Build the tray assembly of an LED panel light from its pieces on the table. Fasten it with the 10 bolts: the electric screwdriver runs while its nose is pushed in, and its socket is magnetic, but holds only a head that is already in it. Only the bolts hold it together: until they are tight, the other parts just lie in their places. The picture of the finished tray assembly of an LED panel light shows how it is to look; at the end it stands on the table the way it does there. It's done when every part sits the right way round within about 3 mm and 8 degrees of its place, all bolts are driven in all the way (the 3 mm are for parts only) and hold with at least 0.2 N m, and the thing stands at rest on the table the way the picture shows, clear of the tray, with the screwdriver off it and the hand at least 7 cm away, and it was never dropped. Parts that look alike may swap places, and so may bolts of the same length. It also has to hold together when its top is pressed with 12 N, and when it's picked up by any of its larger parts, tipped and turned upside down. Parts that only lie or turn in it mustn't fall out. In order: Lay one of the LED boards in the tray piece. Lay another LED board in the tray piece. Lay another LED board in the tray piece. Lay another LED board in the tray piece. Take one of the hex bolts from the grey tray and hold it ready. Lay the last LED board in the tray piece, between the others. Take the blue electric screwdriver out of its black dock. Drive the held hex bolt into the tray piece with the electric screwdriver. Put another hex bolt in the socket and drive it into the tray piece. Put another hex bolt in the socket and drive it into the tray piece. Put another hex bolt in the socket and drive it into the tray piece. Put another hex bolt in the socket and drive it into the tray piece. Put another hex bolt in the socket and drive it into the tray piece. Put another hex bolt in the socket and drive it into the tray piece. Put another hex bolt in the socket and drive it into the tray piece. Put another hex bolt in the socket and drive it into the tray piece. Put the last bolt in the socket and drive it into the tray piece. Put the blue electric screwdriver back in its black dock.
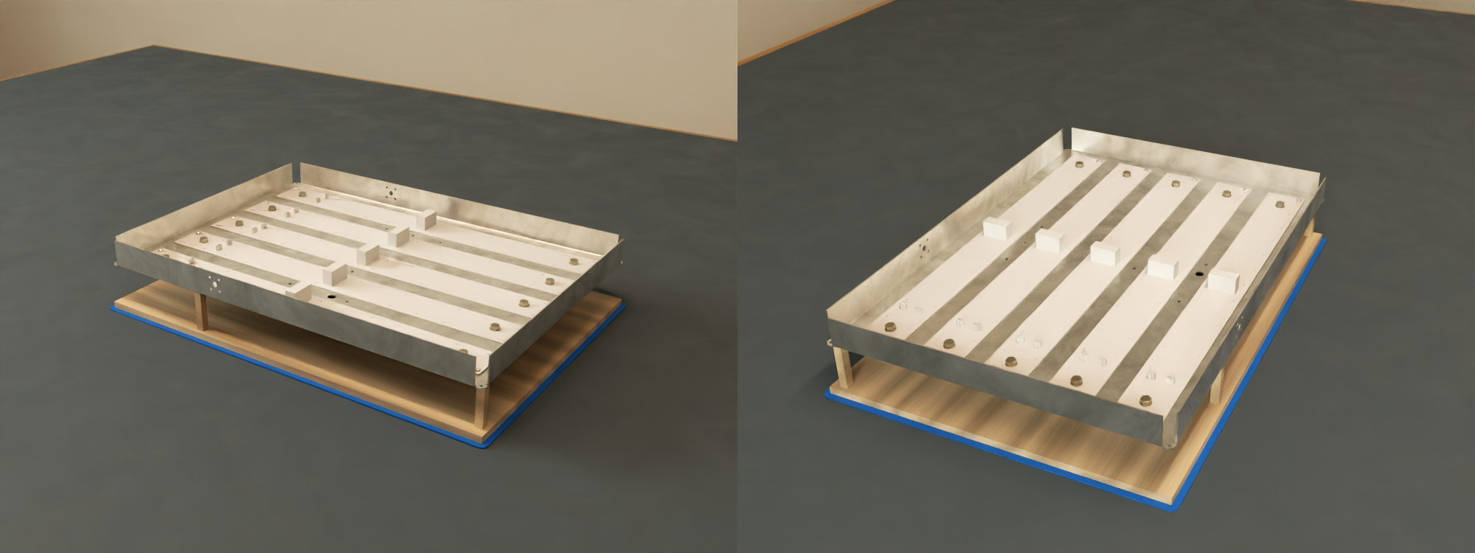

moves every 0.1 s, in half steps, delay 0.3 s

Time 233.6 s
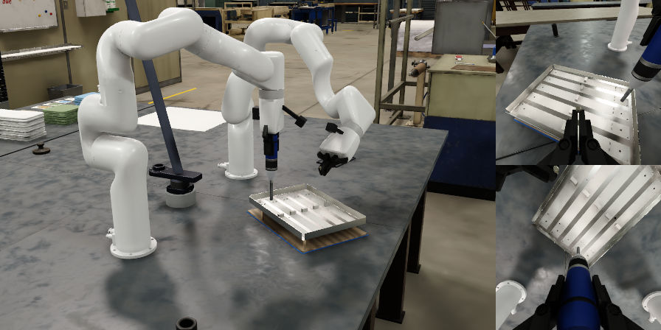C518 R515614631500600500465500407038e428525576 L555631628443548433424500565002e519531709

R498478500500502500500
R500460502500506500500
R515434501498514502500
R530424498500524500500
R542424494500532500500
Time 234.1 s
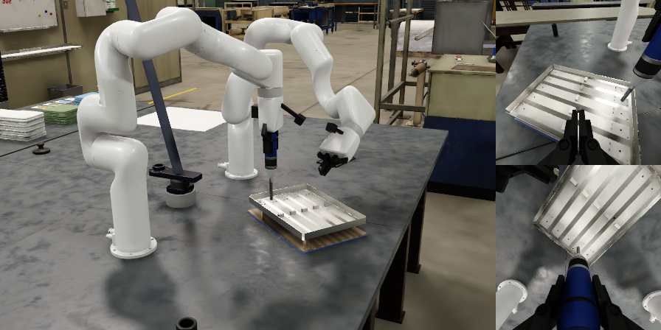C518 R514610631501600500463500407038e427525574 L555631628443548433424500565002e519531709

R547428492500534500500
R550432494500536500500
R550434494500536500500
R547440492500536500500
R547450492500536500500e527514541
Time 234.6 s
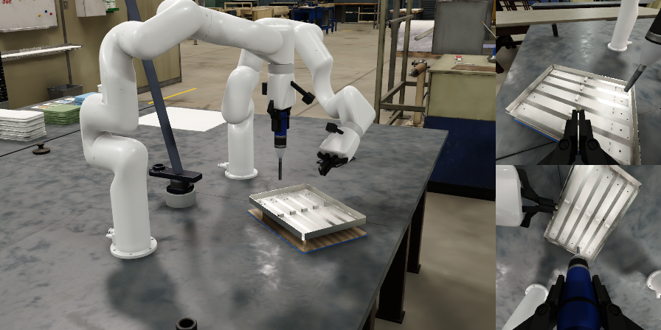C518 R524592630500600500439500421038e431526579 L555631628443548433424500565002e519531709

R547462490500536498500
R547470490500536498500
R547478488500538498500
R546488486500538500500
R545496493500536500500
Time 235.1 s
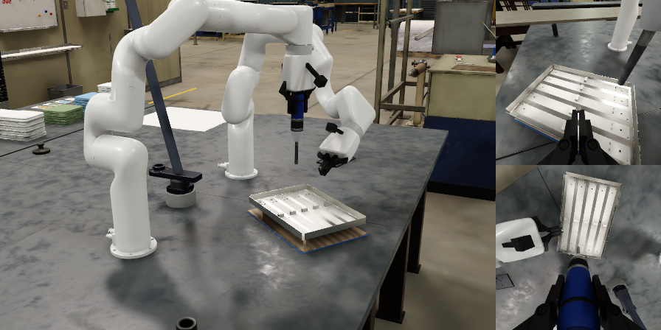C518 R536581628500600500417500444038e438530589 L555631628443548433424500565002e519531709

R546500495500536500500
R546500495500536500500
R542502494500532500500
R527512494500522500500
R513516495
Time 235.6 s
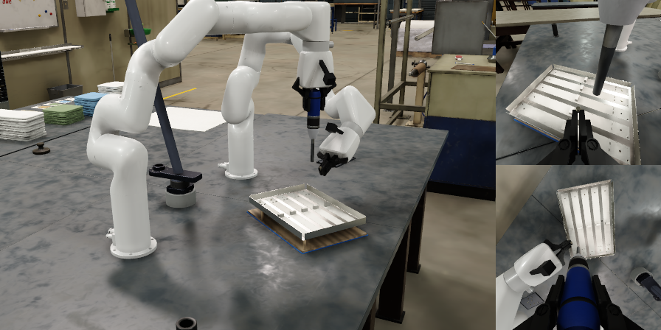C518 R548580626500600500403500475038e449536596 L555631628443548433424500565002e519531709

R504510497
R500500500500500498500
hold
hold
hold
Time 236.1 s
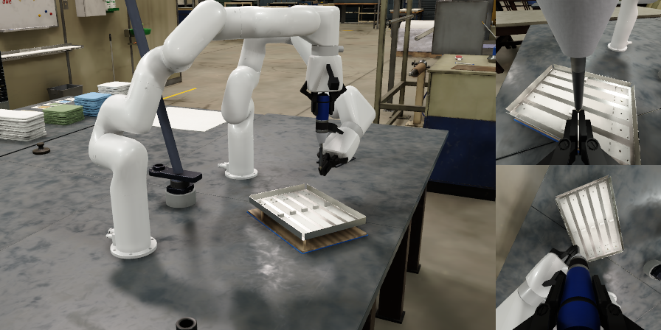C518 R552583625500600500401500485038e452538597 L555631628443548433424500565002e519531709

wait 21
R500498500
R502502498
R500504498
R500504500
hold
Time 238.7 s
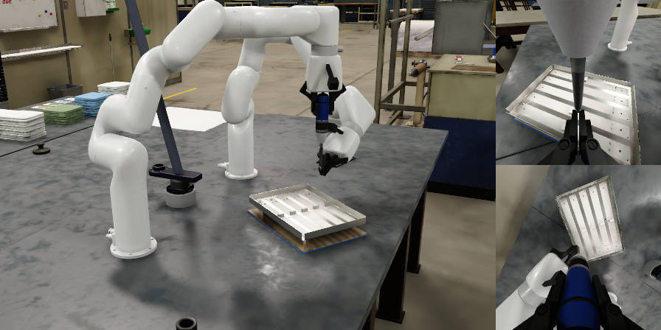C518 R552583625500600500401500485038e452538597 L555631628443548433424500565002e519531709

R500502502500498500500
R498502502500494500500
R496500503500488500500 L500498500
R496500503500484500500
R498500502500480502500
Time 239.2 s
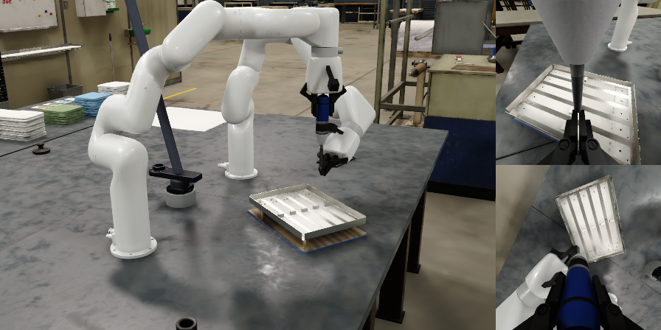C518 R552584625500600500401500483038e451538597 L555631628443549433424500565002e519531709

R500500502500476502500
R500500500500474502500
R500500500502470500500
R502500498502468500500
R505500497502466502500
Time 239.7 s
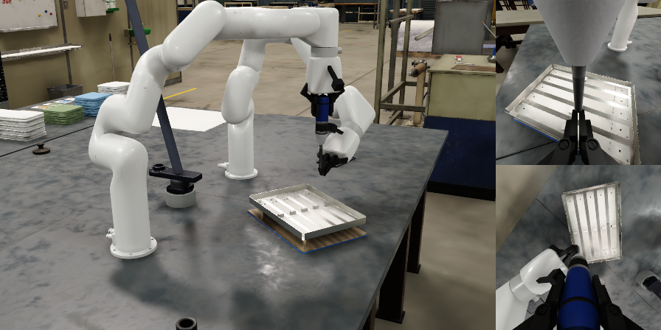C518 R552584626500600499406500465038e452538597 L554631628443549434424500565002e519531709

R505500497500464500500
R504500497500462500500
R502500500500458498500
R502500498500456498500
R498498502500452498500
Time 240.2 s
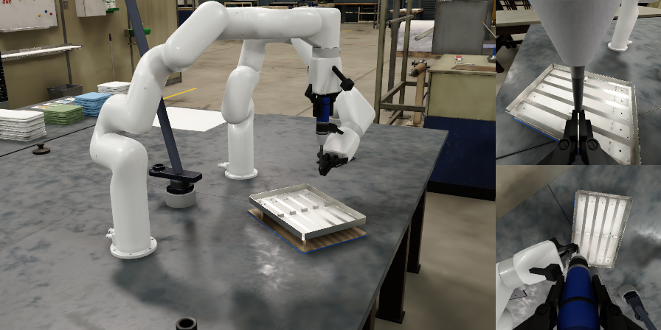C518 R552584625499600500422500437038e453538596 L555631628443549433424500565002e519531709

R496496503500446498500
R496498503500440498500e494496499
R498498500500434500500
R500498500500426500500
R502496498502424500500
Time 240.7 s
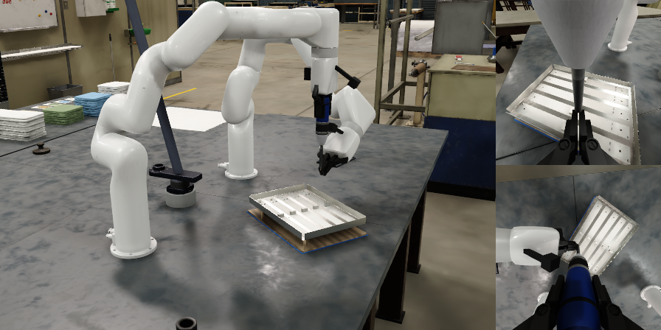C518 R552584625500600500459500409038e452537594 L555630628443548433424500565002e519531709

R502496498502422500500
R502496500500422500500
R500496500500422500500
R500498500500434500500
R500498498500450500500
